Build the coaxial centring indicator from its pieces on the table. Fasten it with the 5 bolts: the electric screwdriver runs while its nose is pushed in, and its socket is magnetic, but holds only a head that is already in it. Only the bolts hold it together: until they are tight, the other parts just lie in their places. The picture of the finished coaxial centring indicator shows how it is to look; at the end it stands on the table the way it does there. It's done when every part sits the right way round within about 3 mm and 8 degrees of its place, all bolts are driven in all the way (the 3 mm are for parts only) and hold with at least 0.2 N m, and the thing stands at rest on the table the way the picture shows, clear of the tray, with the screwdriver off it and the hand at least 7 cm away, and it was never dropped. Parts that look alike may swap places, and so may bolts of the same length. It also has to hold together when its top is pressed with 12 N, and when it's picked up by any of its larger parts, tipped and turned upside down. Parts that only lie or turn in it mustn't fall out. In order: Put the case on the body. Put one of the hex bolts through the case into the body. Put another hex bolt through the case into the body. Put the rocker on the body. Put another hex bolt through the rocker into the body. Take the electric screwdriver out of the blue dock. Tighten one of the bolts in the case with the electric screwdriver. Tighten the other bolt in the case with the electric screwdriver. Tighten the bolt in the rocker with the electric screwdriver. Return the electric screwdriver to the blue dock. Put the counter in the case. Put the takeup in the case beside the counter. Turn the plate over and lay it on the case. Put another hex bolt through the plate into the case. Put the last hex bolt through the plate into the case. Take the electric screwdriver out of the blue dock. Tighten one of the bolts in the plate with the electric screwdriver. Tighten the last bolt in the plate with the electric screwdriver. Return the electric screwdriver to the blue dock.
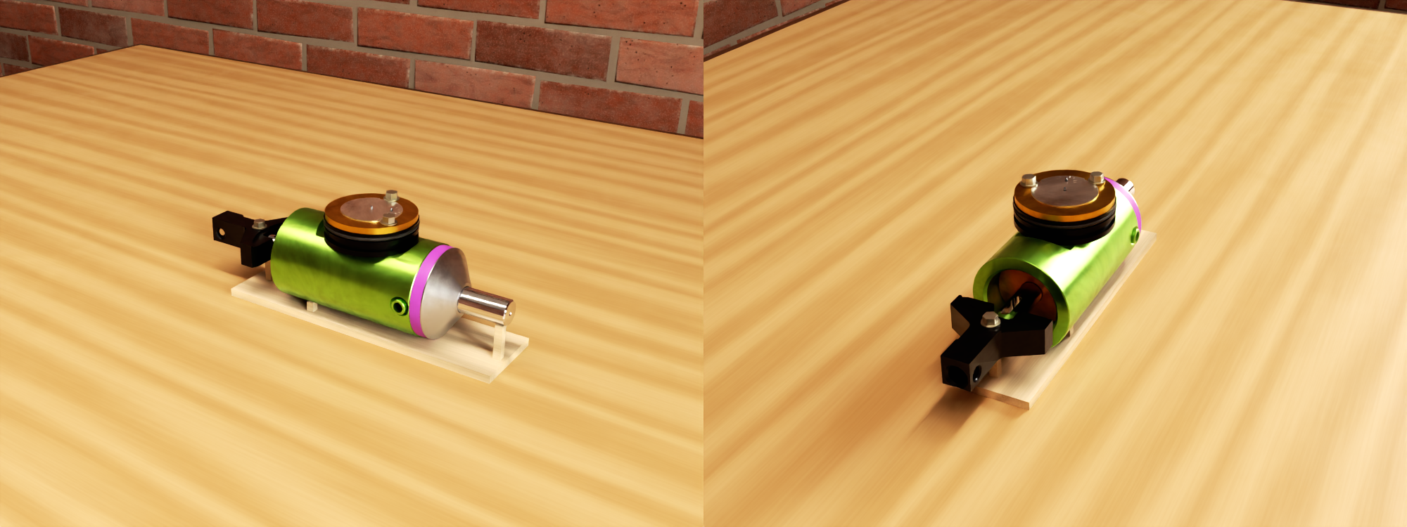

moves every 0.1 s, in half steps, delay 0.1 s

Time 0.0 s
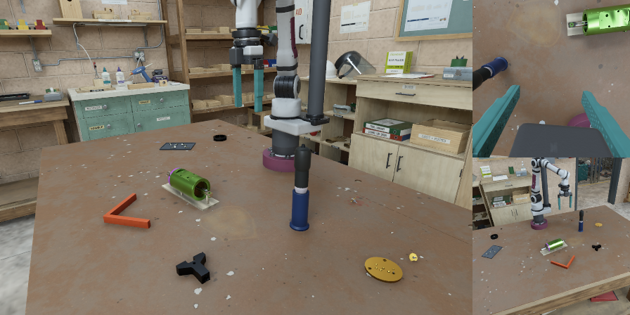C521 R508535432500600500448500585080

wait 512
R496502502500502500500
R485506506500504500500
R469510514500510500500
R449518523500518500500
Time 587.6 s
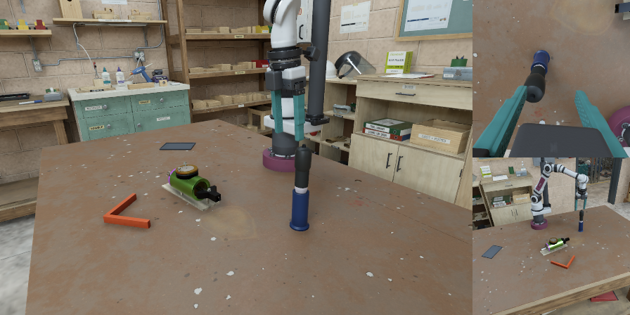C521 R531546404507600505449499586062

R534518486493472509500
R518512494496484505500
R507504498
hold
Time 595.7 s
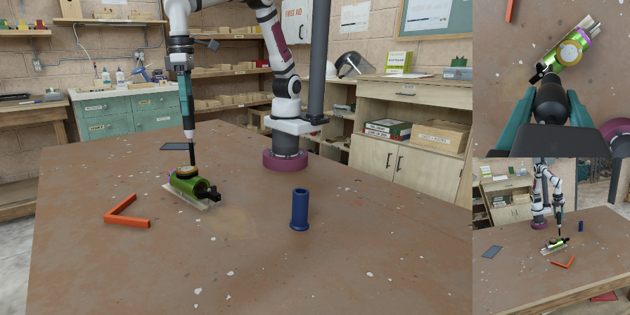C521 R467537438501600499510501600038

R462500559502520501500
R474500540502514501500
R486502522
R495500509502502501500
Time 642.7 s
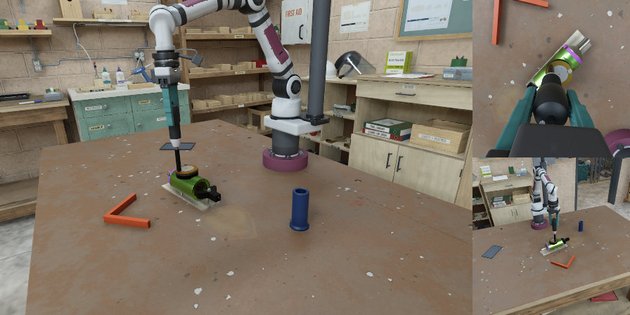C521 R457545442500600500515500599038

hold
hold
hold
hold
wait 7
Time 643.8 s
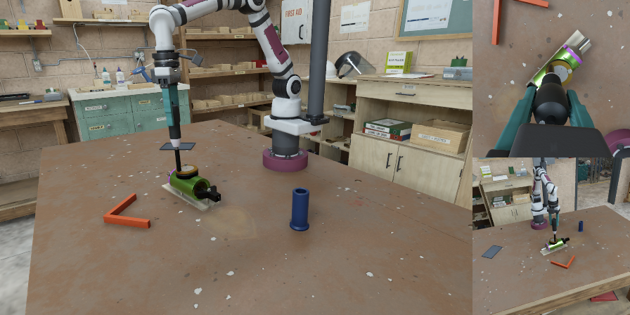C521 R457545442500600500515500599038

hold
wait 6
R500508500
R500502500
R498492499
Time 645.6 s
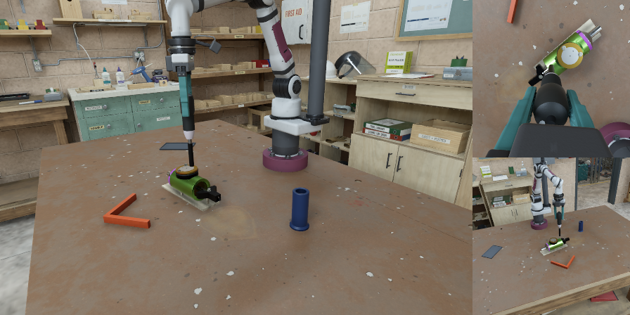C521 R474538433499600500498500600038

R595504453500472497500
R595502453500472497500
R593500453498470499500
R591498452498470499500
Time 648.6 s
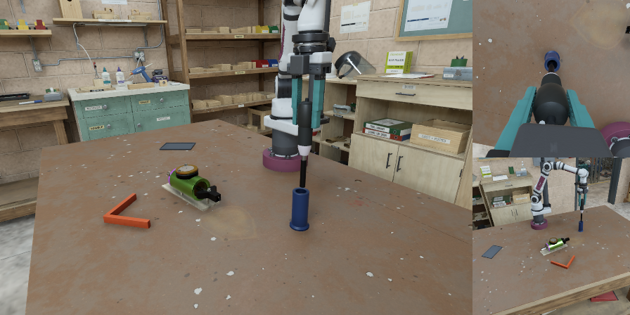C521 R538540401500600500434500575038

R498518499
R498528499
R497536500
R500542500
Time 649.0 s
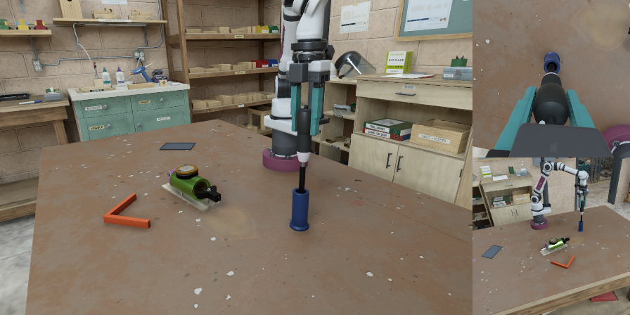C521 R537544401500600500434500575038

R500546500
R500548500
R500546503
R500538503
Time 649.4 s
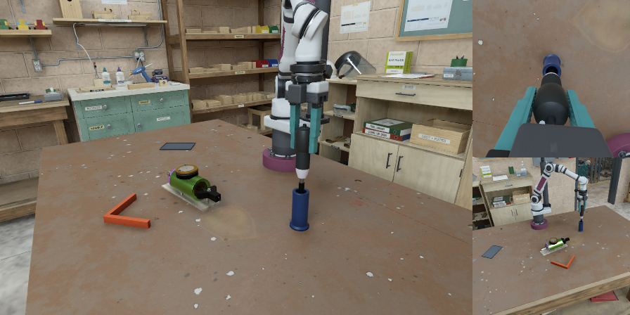C521 R537555401500600500434500575038

R500528500
R500520497
R500514500
R500510500
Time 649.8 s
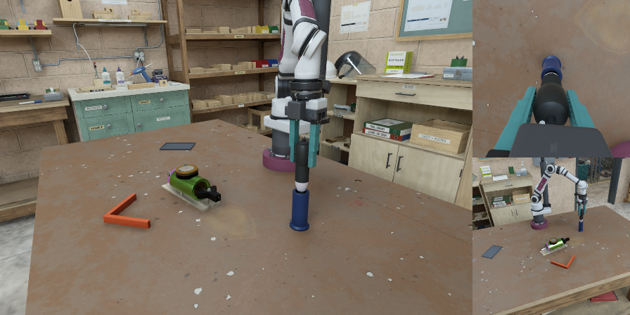C521 R537562401500600500434500575038

R500508500
R500506500
R500504500
hold
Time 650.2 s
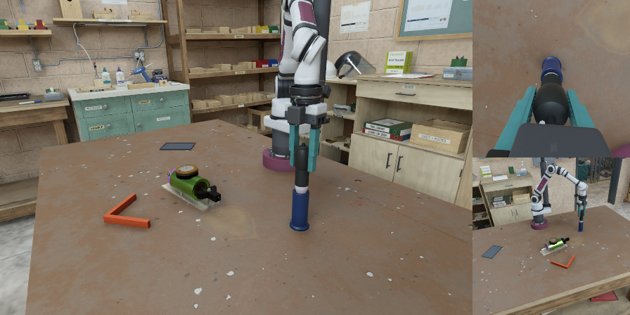C521 R537564401500600500434500575038

hold
hold
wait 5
R501500498500498500522
hold
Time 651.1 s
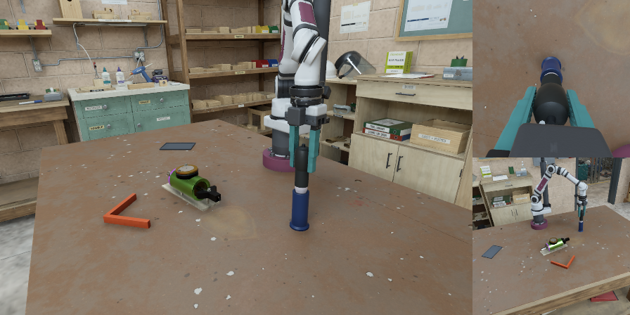C521 R537564401500600500434500575038

hold
hold
hold
hold
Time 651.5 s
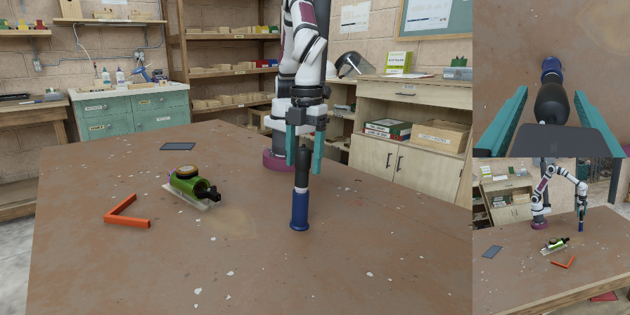C521 R537564401500600500433500574060

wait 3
R499488502
R499474502
R498456499
R500442497500502500500
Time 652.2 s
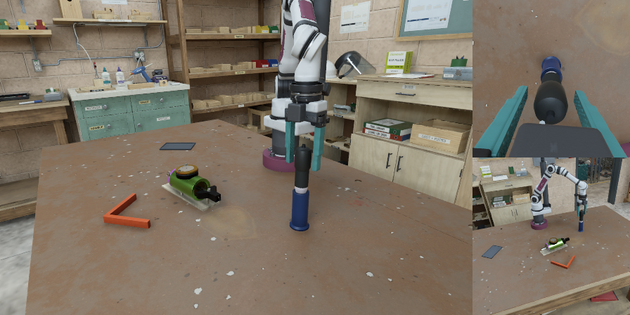C521 R537562401500600500433500574060

R501446498
R500458500
R500476500
hold
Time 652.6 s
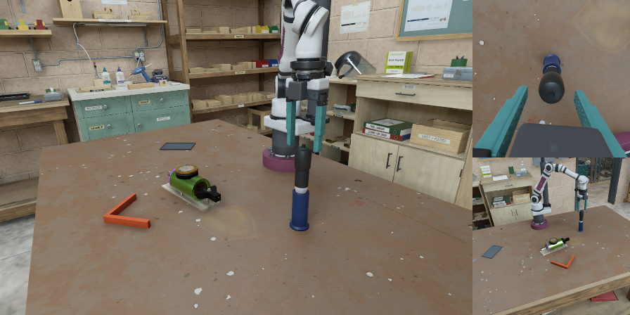C521 R537551401500600500434500575060

hold
hold
hold
hold
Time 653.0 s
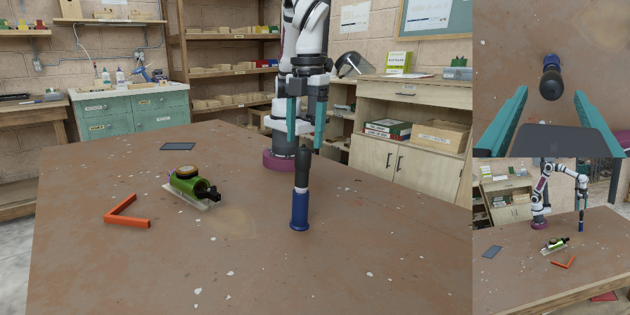C521 R537550401500600500434500575060

hold
hold
hold
hold
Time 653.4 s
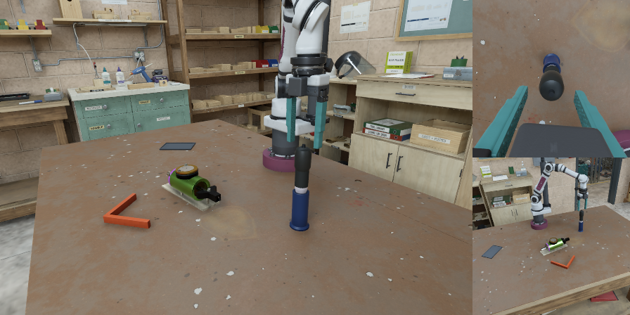C521 R537550401500600500434500575060

done
